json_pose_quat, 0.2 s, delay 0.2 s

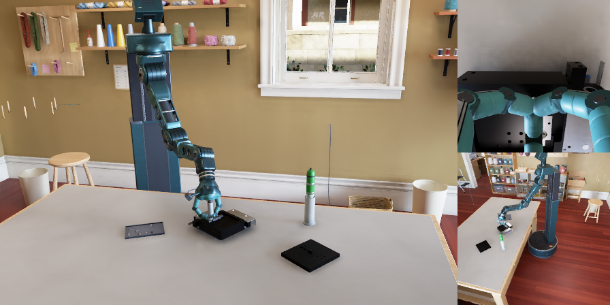R 629 121 815, 1 -2 -100, -100 3 -1, 0, tips 0 -8 135, 6 3 135, -8 5 136. Base. Camera 2071 -161 1548, -92 24 -30, 26 97 -3
{"arm": {"position": [0.629, 0.121, 0.815], "rotation": [0.004, 0.696, -0.718, 0.012], "gripper": 0.000, "thumb": [0.000, -0.008, 0.135], "index": [0.006, 0.003, 0.135], "middle": [-0.008, 0.005, 0.136]}, "base": [0.000, 0.000, 0.000]}

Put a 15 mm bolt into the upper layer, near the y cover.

{"arm": {"position": [0.629, 0.120, 0.810], "thumb": [0.000, -0.007, 0.136], "index": [0.005, 0.003, 0.135], "middle": [-0.007, 0.004, 0.135]}}
